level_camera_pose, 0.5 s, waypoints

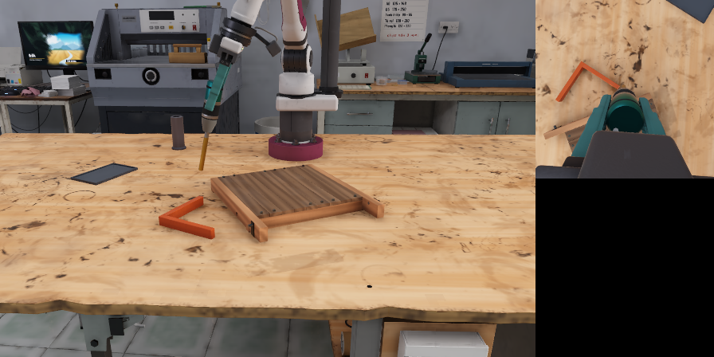R -119 156 945, -38 92 2, 4 -1 100, 35. Camera 384, 0 33 94, 100 1 0
R470539486462592502504499600035

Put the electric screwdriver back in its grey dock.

R444532527469595503504499600025
